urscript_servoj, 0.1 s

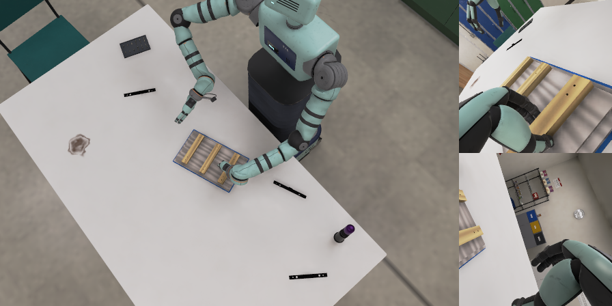R joints 67 51 -94 110 16 -79 107, 527 -155 155, 50 -22 -84, 83 39 39, 52, tips 13 7 104, 18 71 105, 3 72 105. L joints 38 19 -19 57 89 -86 -43, 510 142 24, -7 -2 -100, -22 98 0, 24, tips 13 -21 105, 17 -58 105, 3 -57 105. Torso joints 313. Base. Camera 829 668 1909, -19 -29 -94, -76 64 -5
servoj([1.1649, 0.8932, -1.6416, 1.9217, 0.2832, -1.3755, 1.8639]) # right
rq_move(89) # right
set_thumb([0.013, 0.007, 0.104]) # right
set_index([0.018, 0.071, 0.105]) # right
set_middle([0.003, 0.072, 0.105]) # right
servoj([0.6597, 0.3231, -0.3268, 0.9875, 1.5493, -1.5010, -0.7578]) # left
rq_move(179) # left
set_thumb([0.013, -0.021, 0.105]) # left
set_index([0.017, -0.058, 0.105]) # left
set_middle([0.003, -0.057, 0.105]) # left
set_torso([0.313])
set_base([0.000, 0.000, 0.0000])

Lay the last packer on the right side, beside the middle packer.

servoj([1.1655, 0.8923, -1.6418, 1.9194, 0.2835, -1.3737, 1.8632]) # right
set_thumb([0.013, 0.006, 0.104]) # right
set_index([0.018, 0.072, 0.105]) # right
set_middle([0.003, 0.071, 0.105]) # right
servoj([0.6673, 0.3197, -0.3253, 0.9703, 1.5496, -1.4980, -0.7674]) # left
rq_move(231) # left
set_thumb([0.012, -0.027, 0.104]) # left
set_index([0.018, -0.051, 0.104]) # left
set_middle([0.003, -0.057, 0.104]) # left
